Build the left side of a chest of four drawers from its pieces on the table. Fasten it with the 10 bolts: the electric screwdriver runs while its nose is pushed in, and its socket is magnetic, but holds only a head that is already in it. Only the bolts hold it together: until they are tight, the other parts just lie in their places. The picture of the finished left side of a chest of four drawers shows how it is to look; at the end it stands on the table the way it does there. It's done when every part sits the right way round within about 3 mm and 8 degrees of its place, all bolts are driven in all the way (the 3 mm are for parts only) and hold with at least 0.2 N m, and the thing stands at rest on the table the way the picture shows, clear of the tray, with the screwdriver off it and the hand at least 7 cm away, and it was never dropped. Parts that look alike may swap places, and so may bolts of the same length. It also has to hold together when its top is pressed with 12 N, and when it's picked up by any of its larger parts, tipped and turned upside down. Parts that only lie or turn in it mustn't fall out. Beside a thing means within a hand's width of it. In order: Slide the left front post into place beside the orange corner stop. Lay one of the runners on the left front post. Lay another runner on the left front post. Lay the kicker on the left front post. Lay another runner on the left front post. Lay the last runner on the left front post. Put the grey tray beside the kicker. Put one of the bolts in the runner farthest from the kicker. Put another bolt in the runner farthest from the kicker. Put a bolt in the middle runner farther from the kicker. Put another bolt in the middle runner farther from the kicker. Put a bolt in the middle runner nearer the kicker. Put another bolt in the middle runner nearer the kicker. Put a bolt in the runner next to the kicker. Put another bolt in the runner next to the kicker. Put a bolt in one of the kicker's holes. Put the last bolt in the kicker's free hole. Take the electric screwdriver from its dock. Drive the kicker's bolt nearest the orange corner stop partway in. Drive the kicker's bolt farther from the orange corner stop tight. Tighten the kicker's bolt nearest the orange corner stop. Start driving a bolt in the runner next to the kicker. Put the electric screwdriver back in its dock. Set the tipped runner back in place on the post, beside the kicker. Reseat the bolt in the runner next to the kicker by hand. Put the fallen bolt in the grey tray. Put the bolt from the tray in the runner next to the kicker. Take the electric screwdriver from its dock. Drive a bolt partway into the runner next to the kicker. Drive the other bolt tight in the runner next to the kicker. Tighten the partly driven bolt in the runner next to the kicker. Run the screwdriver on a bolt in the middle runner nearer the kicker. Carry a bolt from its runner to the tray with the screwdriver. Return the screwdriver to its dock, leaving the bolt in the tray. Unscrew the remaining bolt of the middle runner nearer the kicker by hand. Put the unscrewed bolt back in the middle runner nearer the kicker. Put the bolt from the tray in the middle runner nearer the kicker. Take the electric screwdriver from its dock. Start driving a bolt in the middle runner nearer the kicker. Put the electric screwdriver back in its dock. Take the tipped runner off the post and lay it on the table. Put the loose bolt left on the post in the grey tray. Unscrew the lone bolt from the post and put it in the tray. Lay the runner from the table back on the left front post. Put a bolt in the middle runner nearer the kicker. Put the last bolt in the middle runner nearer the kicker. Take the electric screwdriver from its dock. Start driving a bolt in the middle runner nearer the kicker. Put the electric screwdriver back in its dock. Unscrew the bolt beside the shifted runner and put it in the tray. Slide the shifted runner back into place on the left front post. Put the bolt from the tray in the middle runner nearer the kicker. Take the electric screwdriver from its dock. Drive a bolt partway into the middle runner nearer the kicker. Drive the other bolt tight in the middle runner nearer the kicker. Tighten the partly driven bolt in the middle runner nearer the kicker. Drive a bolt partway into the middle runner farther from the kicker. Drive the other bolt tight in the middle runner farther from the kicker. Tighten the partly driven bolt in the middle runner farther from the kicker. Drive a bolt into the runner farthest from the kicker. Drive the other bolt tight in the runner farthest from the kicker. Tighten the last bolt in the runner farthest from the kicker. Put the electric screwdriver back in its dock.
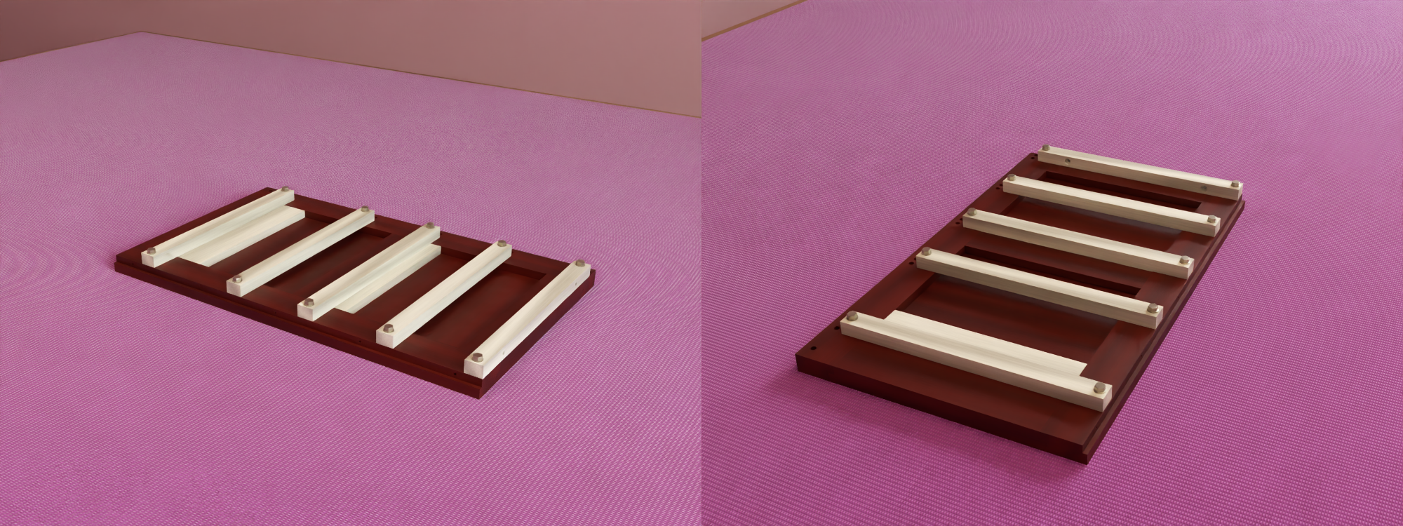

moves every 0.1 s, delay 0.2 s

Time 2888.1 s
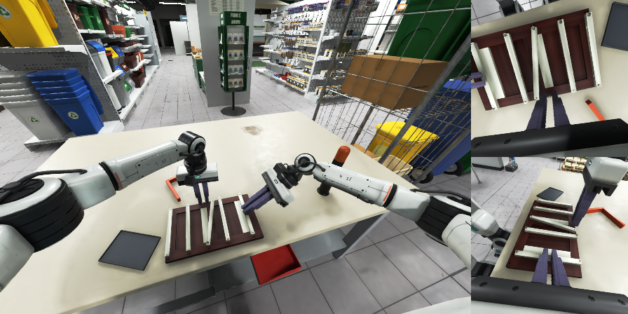C538 R507627334427566481475501597009e606572292 L469627344501600501400501491014e426550283 E484538

hold
hold
L500500501500499501486
hold
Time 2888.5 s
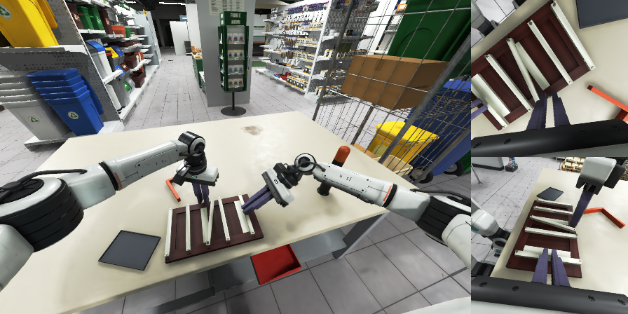C538 R507627334427566481475501597009e606572292 L468627344501600501402501520014e426550283 E484538

L500500500500500500500
hold
hold
hold
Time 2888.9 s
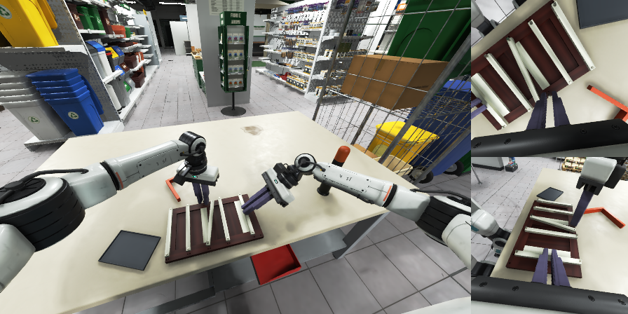C538 R507627334427566481475501597009e606572292 L468627344500600501402500519014e427550283 E484538

hold
hold
hold
hold
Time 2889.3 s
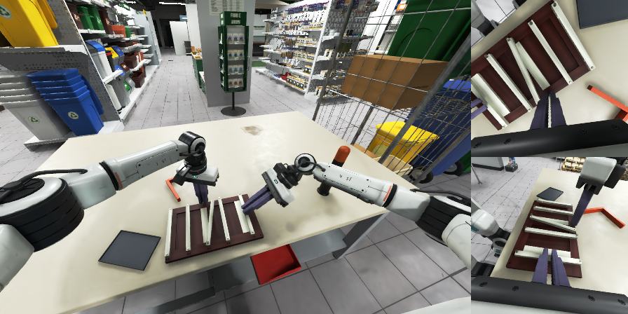C538 R507627334427566481475501597009e606572292 L468627344501600501402500519006e426550283 E484538

hold
hold
hold
hold
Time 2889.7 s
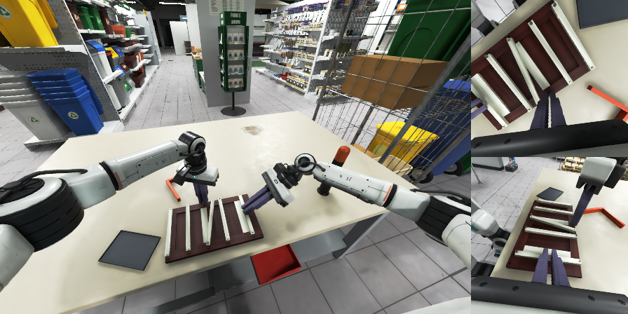C538 R507627334427566481475501597009e606572292 L468627344501600501402500519006e426550283 E484538

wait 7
L500500501500489500500
L500500500500469500500
L500500500500455500500
L500500500500450500500
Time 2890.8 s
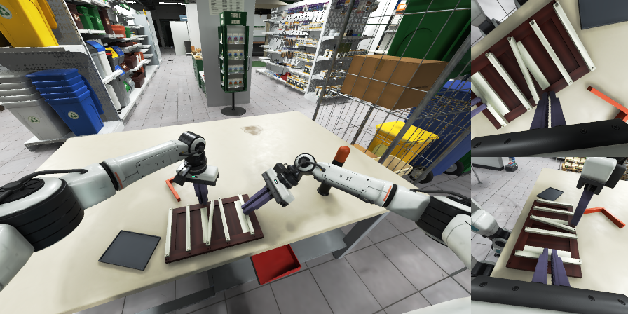C538 R507627334427566481475501597009e606572292 L468627344501600501401500513006e427550283 E484538

L500500501500450500500
L500500501500450500500
L500500501500450500500
L500500501500450500500e499505499
